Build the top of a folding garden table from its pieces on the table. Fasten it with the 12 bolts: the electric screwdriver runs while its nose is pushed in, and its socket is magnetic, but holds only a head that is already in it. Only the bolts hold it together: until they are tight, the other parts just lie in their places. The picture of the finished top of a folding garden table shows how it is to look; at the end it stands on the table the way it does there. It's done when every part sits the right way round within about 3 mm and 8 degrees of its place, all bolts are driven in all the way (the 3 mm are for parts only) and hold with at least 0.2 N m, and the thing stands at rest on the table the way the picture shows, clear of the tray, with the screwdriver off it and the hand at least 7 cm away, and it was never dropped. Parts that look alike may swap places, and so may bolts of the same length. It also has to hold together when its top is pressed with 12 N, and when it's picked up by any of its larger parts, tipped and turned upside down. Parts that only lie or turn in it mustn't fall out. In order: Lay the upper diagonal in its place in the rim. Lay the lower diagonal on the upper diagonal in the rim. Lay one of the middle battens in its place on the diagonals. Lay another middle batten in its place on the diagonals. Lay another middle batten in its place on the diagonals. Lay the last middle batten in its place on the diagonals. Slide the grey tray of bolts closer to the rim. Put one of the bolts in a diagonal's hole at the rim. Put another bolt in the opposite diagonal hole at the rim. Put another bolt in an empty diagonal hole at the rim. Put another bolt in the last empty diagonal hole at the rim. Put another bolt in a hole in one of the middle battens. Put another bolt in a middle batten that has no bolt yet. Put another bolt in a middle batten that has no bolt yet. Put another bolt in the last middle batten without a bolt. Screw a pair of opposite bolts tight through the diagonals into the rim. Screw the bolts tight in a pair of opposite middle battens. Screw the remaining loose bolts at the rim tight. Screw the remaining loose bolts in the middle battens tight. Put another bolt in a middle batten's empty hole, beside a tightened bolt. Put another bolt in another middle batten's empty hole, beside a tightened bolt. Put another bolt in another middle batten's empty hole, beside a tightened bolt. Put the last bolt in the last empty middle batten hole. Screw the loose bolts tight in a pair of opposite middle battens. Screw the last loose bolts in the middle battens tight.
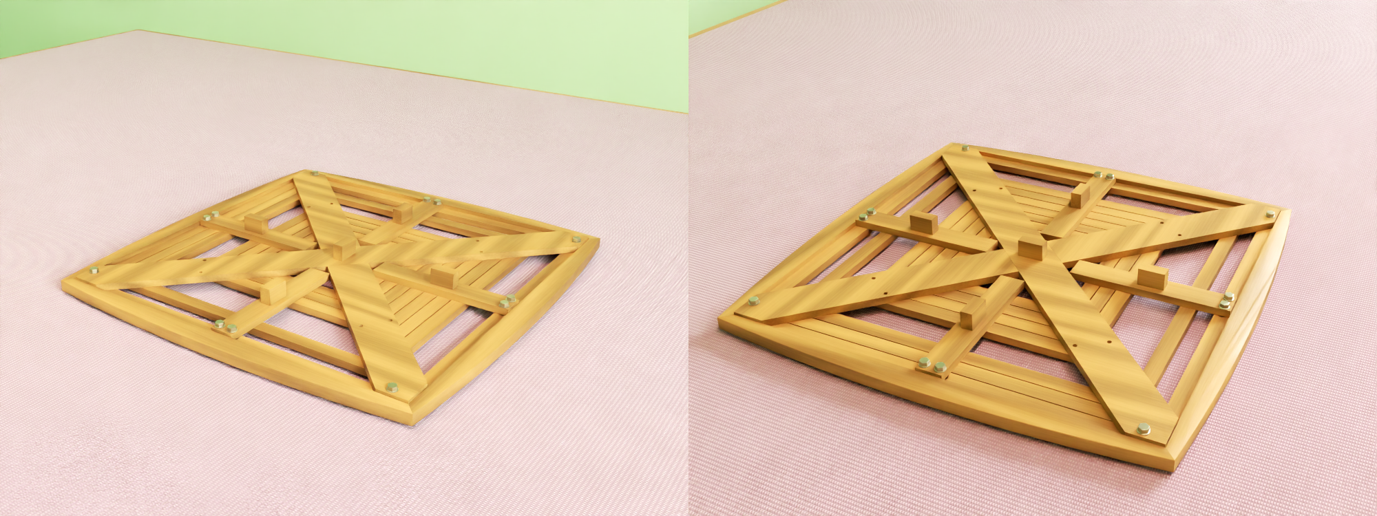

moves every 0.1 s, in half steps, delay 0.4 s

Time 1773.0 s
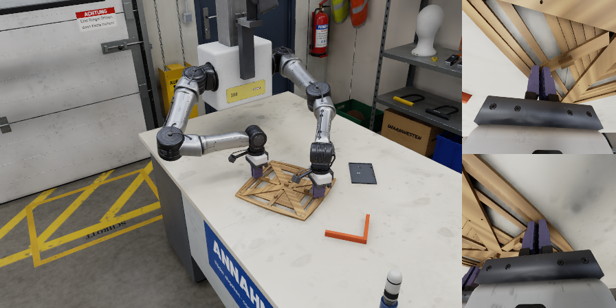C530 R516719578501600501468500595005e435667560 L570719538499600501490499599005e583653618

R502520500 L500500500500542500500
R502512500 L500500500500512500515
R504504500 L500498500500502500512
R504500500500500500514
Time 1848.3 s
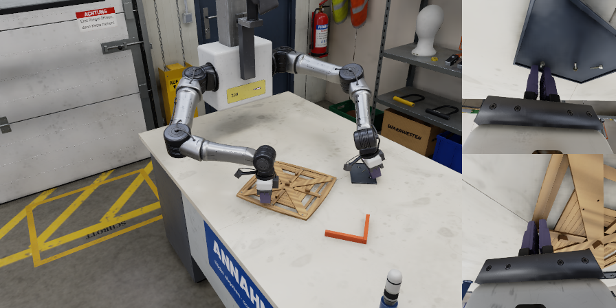C530 R521716531501600501515499599006e443662558 L633720566533594504490499600007e622644641

R500500500
hold
hold
hold
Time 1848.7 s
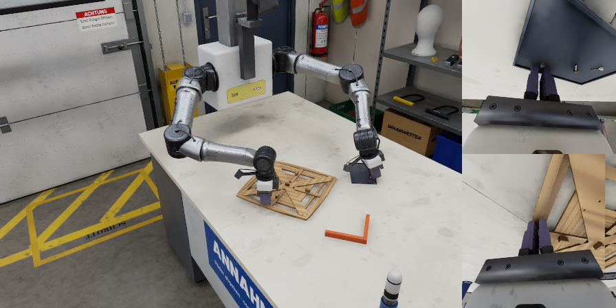C530 R521717531501600501515499599006e444663558 L633720566533594504490499600007e622644641

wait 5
L500500502
L500494502
L502486500
L502482498
L500484498
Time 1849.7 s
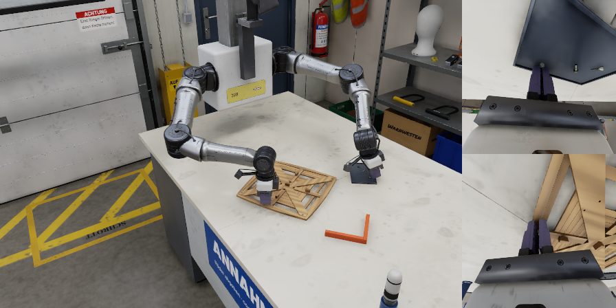C530 R521717531501600501515499599006e444663558 L633720567533594504490499600002e622644641

hold
hold
hold
hold
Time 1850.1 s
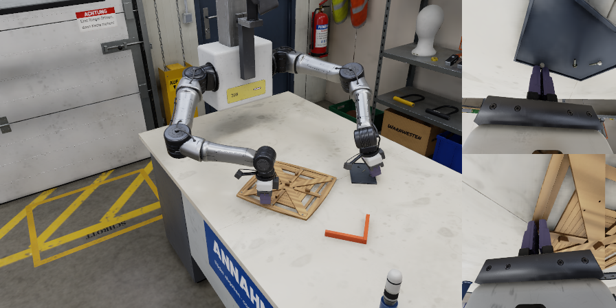C530 R521717531501600501515499599006e444663558 L633718566533594504490499600002e622643641

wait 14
L500496500
R500502500 L500486502
R500504500 L498474502498500504500
R502506500 L488466506496498518500
R502508500 L476462512492498532500
L462470519489496550500e539492547
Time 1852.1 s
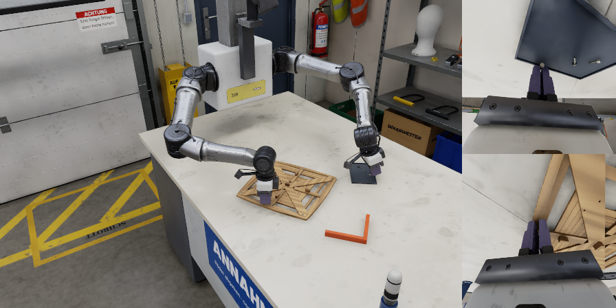C530 R521717531501600501515499599006e444663558 L632717566533594504490499600002e622642641

R500504498 L450480523485494564500
L446482525485494568500
R498504500 L448482525487494568500
L446482525487496572500
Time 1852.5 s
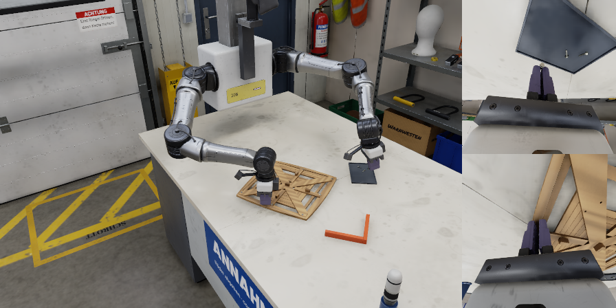C530 R521718531501600501515499599006e444663558 L630710568521598502489501599002e627639646

R498504502 L446480525487496572500e521548550
R500504502 L448478525489496572500
L450478523491496568500
R502504502500500500500 L450484519493496558500
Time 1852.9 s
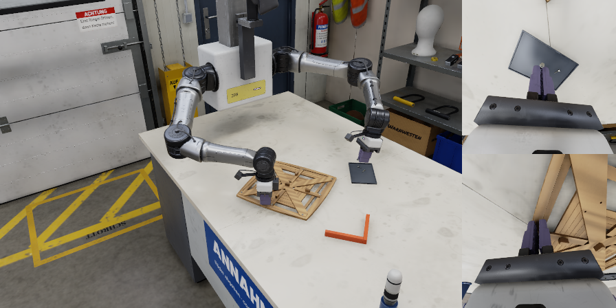C530 R521718531501600501515499599006e444663558 L619705573473596492484504599002e635643658

R502504500 L450484513495498546500e502538520
R500504500 L454490505496500528500
R500504500500500500514 L460496497498500512500
R500504500500500500506 L470498494
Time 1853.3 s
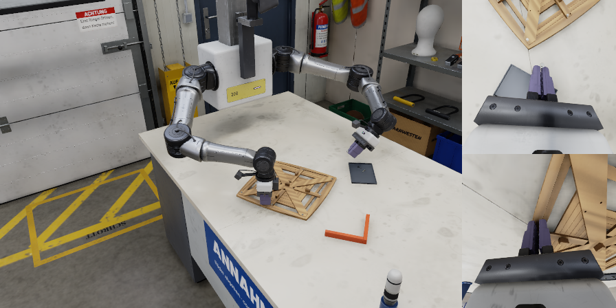C530 R521718531501600501515499599006e444663558 L607700578428568484479502598002e639655668

L480502494
hold
R500502500
R500496500
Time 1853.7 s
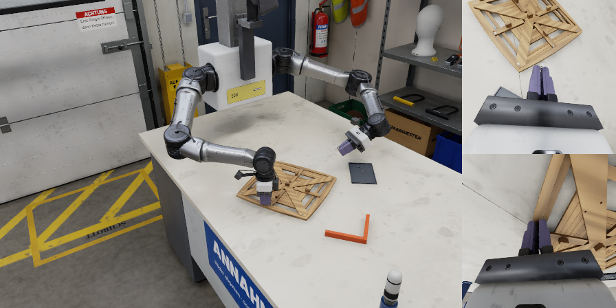C530 R521718531501600501515499599006e443664558 L596697580415549481478499598002e638661670

R500488500
R500476500
R504462502500500500495
R514452512
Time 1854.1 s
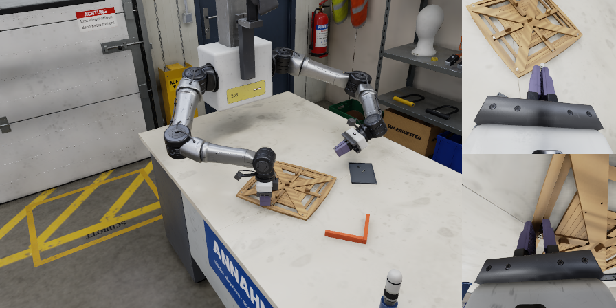C530 R521718531501600501515499599020e443664558 L595697579415549481478499598002e638661670

R530450524500498500500
R549458541500494500500
R563468553500492500500
R567476559500494500500
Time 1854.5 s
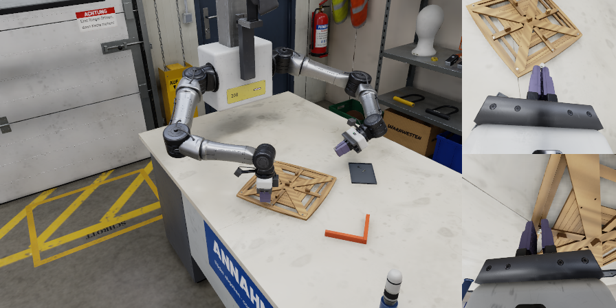C530 R521713531501600501515499599012e443662557 L595697579415549481478499598002e638661670

R569476561500494500500
R569474559500492500500
R569474557500492500500
R567474557500494500500
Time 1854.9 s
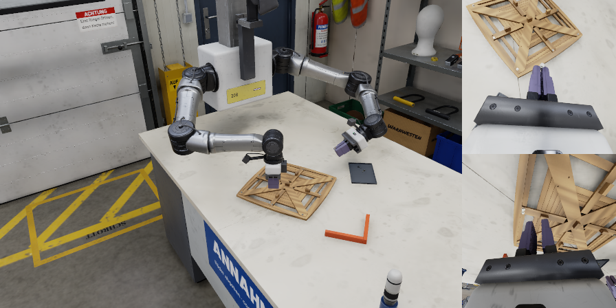C530 R531704539501600501512499599012e450659556 L595697579415549481478499598002e638661670

R569474557500494500500
R569476559500492500500
R569476559500492500500
R569476559500494500500
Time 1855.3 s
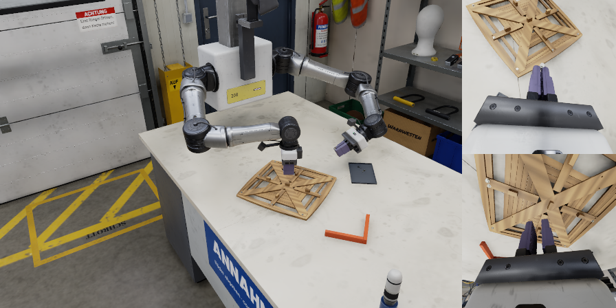C530 R547698553501600500506500600012e464657556 L595697579415549481478499598002e638661670

R567476557500494500500
R567478553500494500500
R565482547500494500500
R559494535
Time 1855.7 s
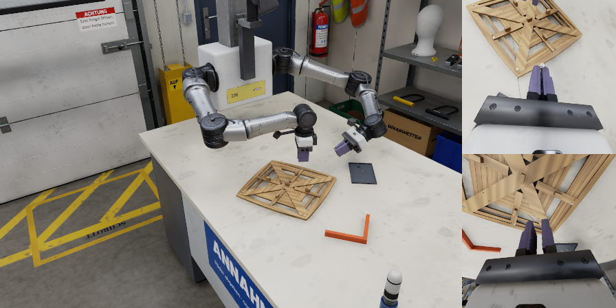C530 R562692565501600500501500600012e480655559 L595697579415549481478499598002e638661670

R550506521500498500500
R544512509500498498500
R538512503
R528512502
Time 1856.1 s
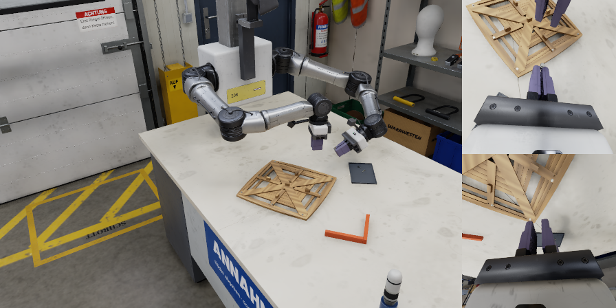C530 R577688577501600500496500600012e496651565 L595697579415549481478499598002e638661670

R520512502500500500500
R512508502
R506504500
R502502500
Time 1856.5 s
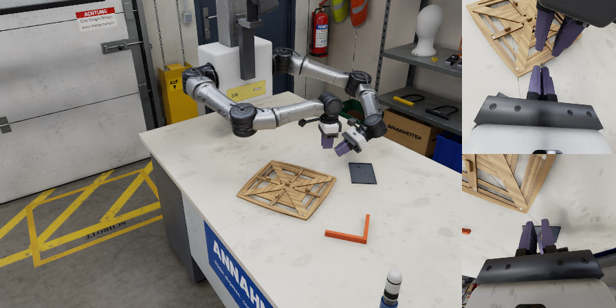C530 R587690580501600500495500600012e505651571 L595697579415549481478499598002e638661670

hold
hold
hold
hold
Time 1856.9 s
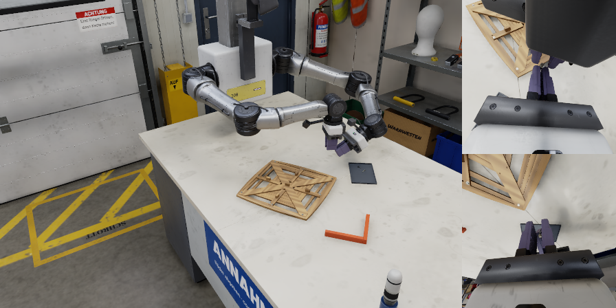C530 R590691580501600501495499600012e508652573 L595697579415549481478499598002e638661670

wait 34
R500500500500500500487
hold
hold
hold
hold
hold
hold
hold
L500500500500500500514
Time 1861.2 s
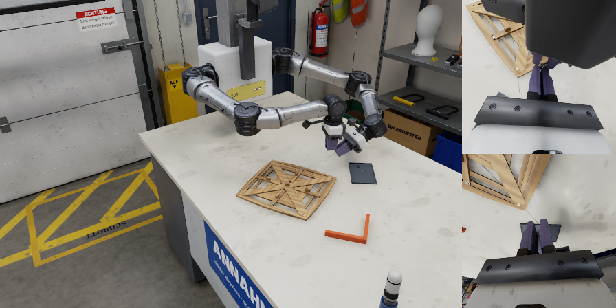C530 R590692580501600500495500600006e508652573 L595697579415549481478499598002e638661670

L500500500500500500510
hold
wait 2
R496496500 L504502500
R492492498 L510506502
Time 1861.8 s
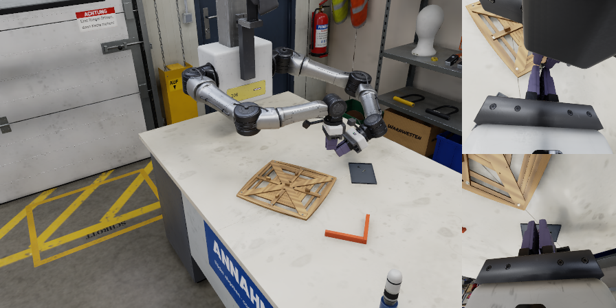C530 R590691580501600500495500600006e508652573 L595697579415549481478499598009e638661670

R486490488500496500500 L522508506
R478492474500492500500 L538510509
R471506450500484500500 L556506513e504494510
R467522430500478500500 L566502515502498500510
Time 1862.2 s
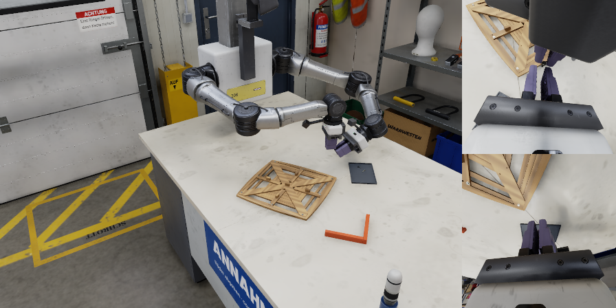C530 R590691580501600500495500600006e508652573 L596697579415549481478499598012e638661670

R465530419500474500500 L562498513512492500500
R463534415500474500500 L550500511526484500500
R463534415500474500500 L530502504540476497500
R463534417500472500500 L514504498550468497500e504472494
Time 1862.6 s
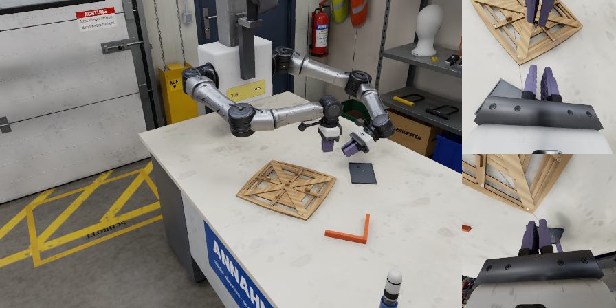C530 R584691572501600500486500599006e503651569 L605699582415549481478499598012e639661671

R465534417500472500500 L506504494554462497500
R467534420500474500500 L504506494554458497500
R475538436500480500500 L502506494554456499500
R481542456498486500500 L502506496552456499500e502468492
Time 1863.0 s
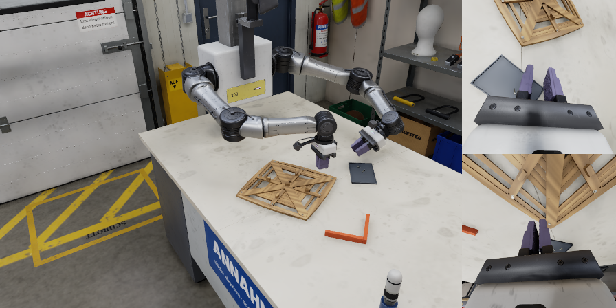C530 R576699554501600501466499594006e495653565 L615700583418555481464477590022e640659672

R492542478 L504506496550454497500
R498536492 L504504494550452497500
R500526500 L504504494548450497500
R500516502 L504506494546448497500
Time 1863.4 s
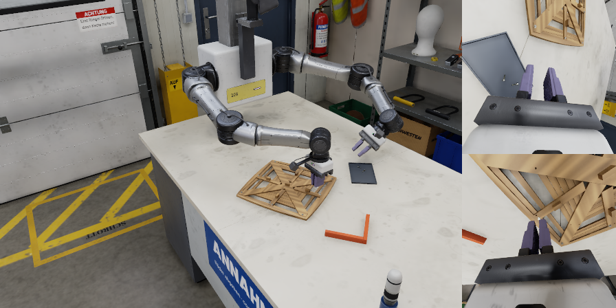C530 R569707538501600502450499587006e491655564 L616701582426564481439446558022e640653671

L504506494546446497500e496468486
R500500500e500502500 L504506494546446497500
L506506494542444497500e494466484
Re498506498 L504506496540444497500
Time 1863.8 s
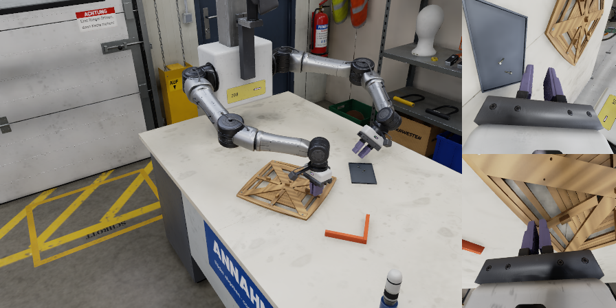C530 R568714537501600501449500586006e492659565 L617703581435573480424435510022e641646669

L504500494538442497500e492462482
L504508496538442497500
L504500494534440496500
L504508494534440496500e494486488
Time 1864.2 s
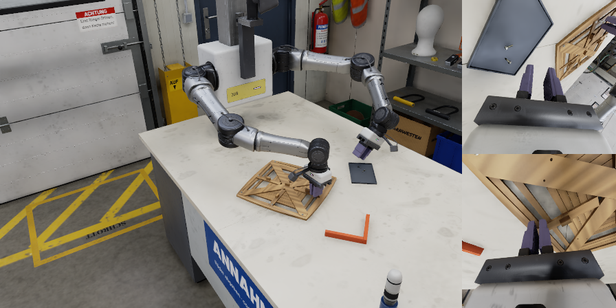C530 R568714537501600501449500586006e492658565 L618704580446582480432444452022e639638665

Re498508498 L504504494532438496500
R500502500500498500500 L506506496530438496500
L504504496526438496500e492488490
Re500496496 L504500494524436496500e494490492
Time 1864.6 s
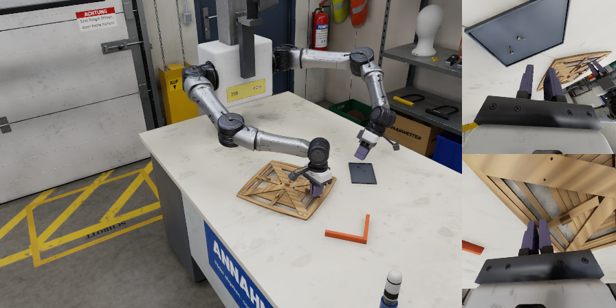C530 R568714537501600501449500586006e492658565 L619705579456588482458462418022e638633663

R500500500 L506506494524434496500
L504504494522432494500e492492486
L504510494520438494500
L502514496516446496500e494502488
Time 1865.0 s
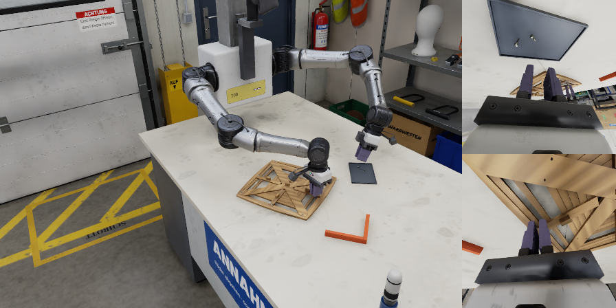C530 R568714537501600501448500585006e492660565 L620706578468593483501483402022e636630660

L502524498510464496500e498516492
L502536500504482498500
L500534502502492500500
L500520500
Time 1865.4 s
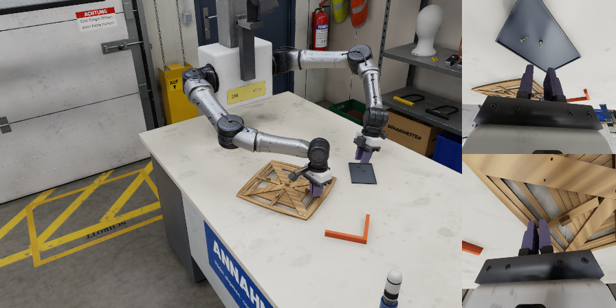C530 R568714537501600501448499586006e492660565 L621708577480597486547497412022e634629657

L500512500
hold
hold
hold
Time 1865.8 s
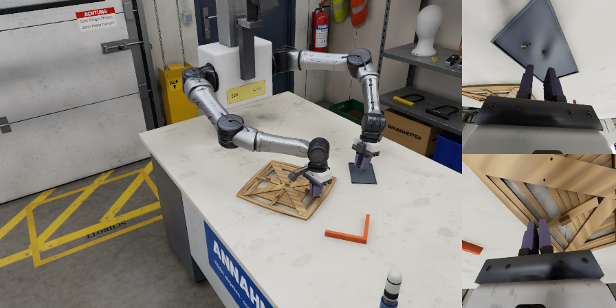C530 R568714537501600501448500585006e492659565 L621714578483598487558500419022e634632656

hold
hold
hold
hold
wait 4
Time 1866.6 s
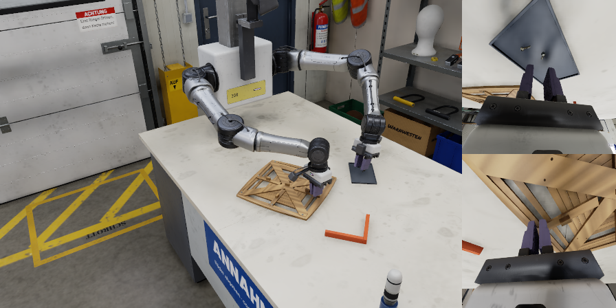C530 R568714537501600501448500585006e492659565 L621715577483598487558499419022e634633656

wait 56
R500502500
R500506500
R500508498
R500506498
R498504500
hold
R498502500
R500504500
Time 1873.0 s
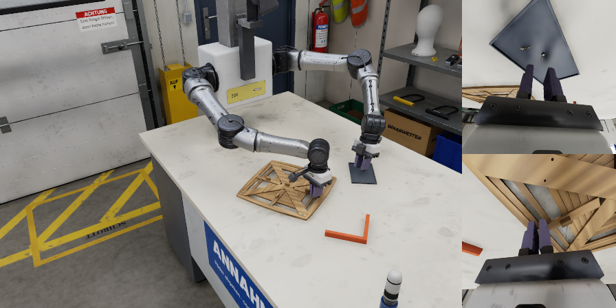C530 R568715537501600501448500585006e492660565 L621715577483598487558499419022e634633656

R500504500
R500504500
hold
R500502500
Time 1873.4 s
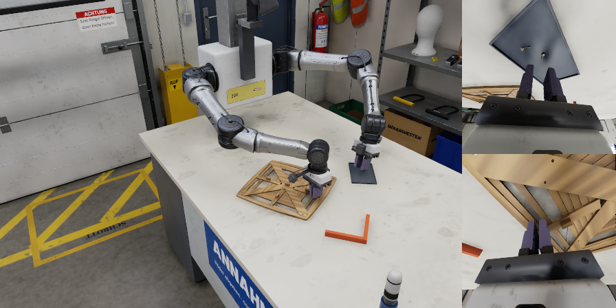C530 R568716537501600501448500585006e492660565 L620715577483598487558499419022e634633656

hold
hold
hold
hold
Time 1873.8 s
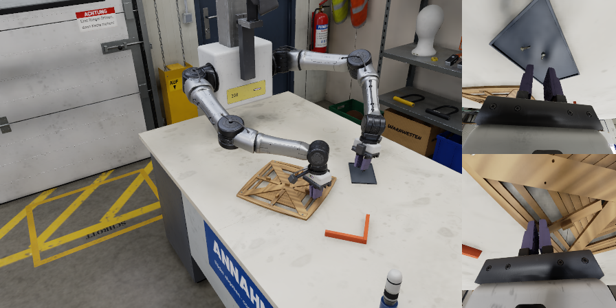C530 R568717537501600501448500585006e492661565 L621715577483598487558499419022e634633656

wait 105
L500500500500500500487
L502506498
L502512498500498498500
L500516500
L500518500500498500500
L500518500
L500514500
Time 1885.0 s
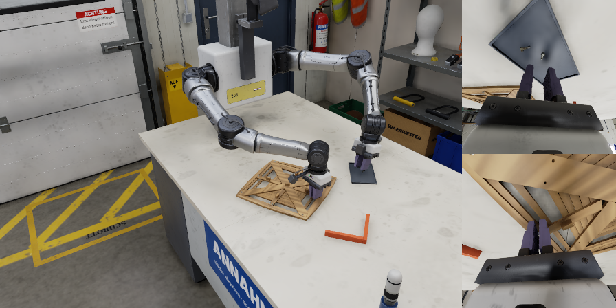C530 R568717537501600501448500585006e492661565 L621716577483598487558499419020e634634655

L500510500
L500506498
hold
L500500500500500500493
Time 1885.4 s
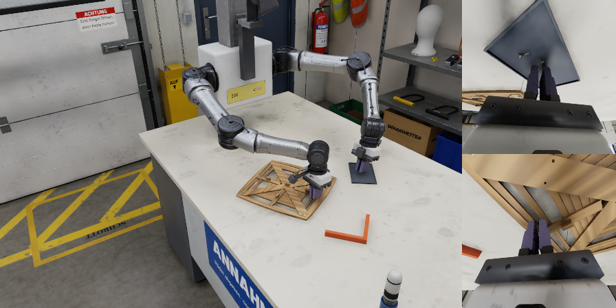C530 R568717537501600501448500585006e492661565 L621719577483598487559499419007e633636655

hold
hold
hold
hold
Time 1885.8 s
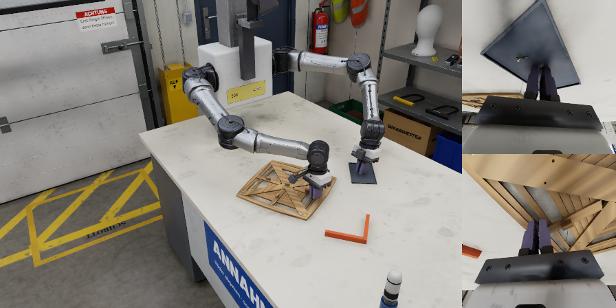C530 R568717537501600501448500585006e492661565 L621721577483598487559499420007e633637654

hold
hold
hold
hold
hold
